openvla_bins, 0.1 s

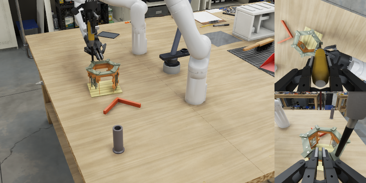R -200 -188 1631, 40 78 -48, -89 23 -38, 8. L -230 -314 1522, -2 86 51, -67 -40 63, 30. Camera 827, 0 -86 -51

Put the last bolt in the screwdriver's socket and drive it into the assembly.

128 128 128 128 128 128 27 128 129 128 128 128 128 0
